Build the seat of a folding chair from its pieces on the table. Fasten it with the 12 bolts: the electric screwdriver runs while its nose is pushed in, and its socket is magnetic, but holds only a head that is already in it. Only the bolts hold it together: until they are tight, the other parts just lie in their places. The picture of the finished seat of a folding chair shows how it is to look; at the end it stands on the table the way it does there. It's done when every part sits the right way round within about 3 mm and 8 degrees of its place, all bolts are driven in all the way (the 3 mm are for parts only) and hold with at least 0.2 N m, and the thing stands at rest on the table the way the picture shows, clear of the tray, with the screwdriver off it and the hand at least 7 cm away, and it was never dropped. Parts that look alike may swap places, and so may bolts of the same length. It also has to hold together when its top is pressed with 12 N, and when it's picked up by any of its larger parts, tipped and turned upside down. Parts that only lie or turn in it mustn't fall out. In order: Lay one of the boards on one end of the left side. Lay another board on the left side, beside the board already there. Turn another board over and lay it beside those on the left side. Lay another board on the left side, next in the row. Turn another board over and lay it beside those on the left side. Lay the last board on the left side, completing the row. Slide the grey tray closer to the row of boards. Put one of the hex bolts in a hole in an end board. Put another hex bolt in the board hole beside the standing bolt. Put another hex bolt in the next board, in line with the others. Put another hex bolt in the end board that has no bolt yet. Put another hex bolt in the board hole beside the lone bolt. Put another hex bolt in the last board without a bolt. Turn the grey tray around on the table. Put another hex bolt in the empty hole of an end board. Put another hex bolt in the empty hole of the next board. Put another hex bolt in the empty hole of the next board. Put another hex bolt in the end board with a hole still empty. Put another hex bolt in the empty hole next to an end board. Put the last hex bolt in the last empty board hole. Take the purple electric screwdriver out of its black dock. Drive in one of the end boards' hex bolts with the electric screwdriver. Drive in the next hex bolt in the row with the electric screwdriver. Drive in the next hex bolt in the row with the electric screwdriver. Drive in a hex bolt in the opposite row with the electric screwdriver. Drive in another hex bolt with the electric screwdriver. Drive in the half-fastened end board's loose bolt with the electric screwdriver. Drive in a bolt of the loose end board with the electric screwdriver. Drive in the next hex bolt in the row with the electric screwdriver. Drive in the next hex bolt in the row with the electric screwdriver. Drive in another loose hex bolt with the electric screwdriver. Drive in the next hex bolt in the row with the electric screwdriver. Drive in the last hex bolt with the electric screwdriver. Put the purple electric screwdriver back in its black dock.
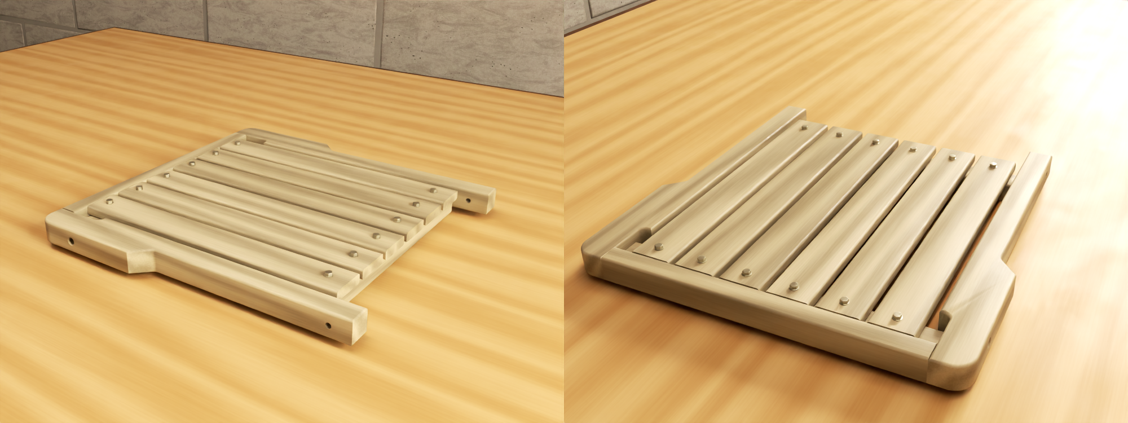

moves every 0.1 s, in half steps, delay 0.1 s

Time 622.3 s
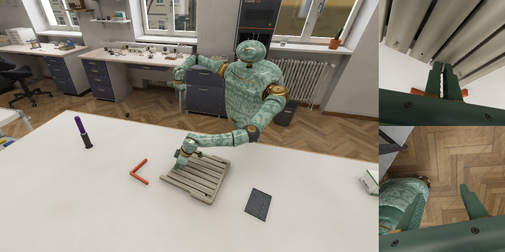C536 R482671586500600499439501579058e517609649 L483696423459591505487500401006e576638428

L500510503
hold
L500500503502500501500
hold
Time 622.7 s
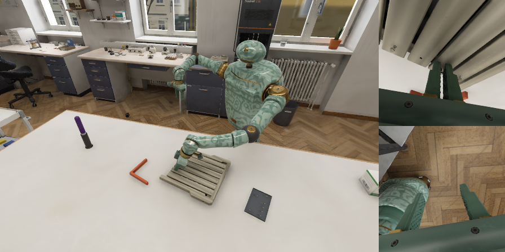C536 R482671586500600499439501579058e517609649 L483698423459591505487500401006e576639429

hold
L502498501500500500500
hold
hold
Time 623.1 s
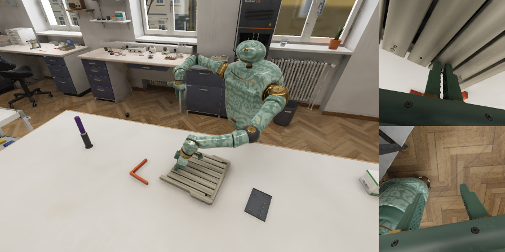C536 R482671586500600499439501579058e517609649 L483698423459591505487500401006e576639429

hold
hold
hold
hold
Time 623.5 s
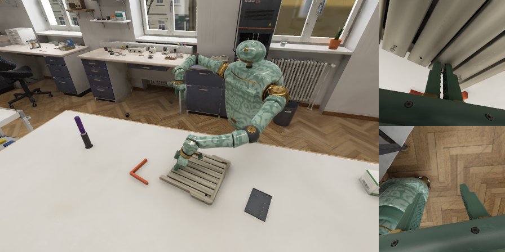C536 R482671586500600499439501579058e517609649 L483698423459591505487500401006e576639429

hold
hold
hold
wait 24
L500498503500500500514
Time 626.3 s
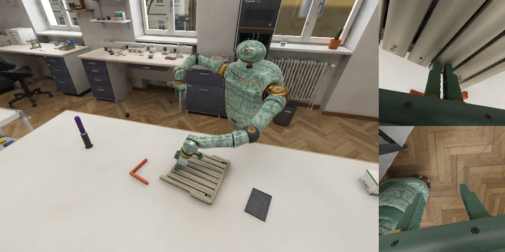C536 R482671586500600499439501579058e517609649 L483698423459591505487500401006e576639429

L500498503500500500509
hold
L501500498
L501498498
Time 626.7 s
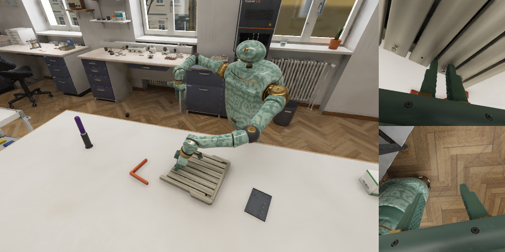C536 R482671586500600499439501579058e517609649 L482698424459591505487500401015e576639429

L502492501
L503484500
L505474496
L510468492498502496505
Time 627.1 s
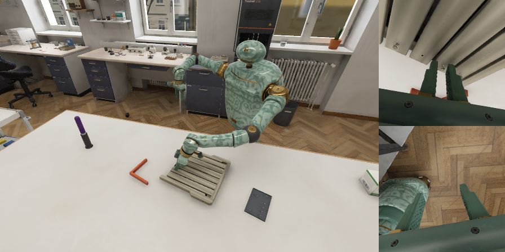C536 R482671586500600499439501579058e517609649 L483694423459591505487500401015e577637427

L523466484496502488500
L542472475494504481497
L563480461491506474500
L583490451490508466500
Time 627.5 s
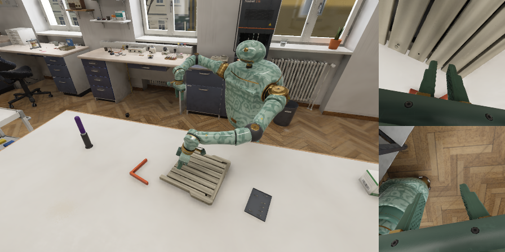C536 R482671586500600499439501579058e517609649 L491689418471596502484497401017e579633424

L594496441489510460500
L601502436486510456500
L603502433485510455500
L603502433485510455500
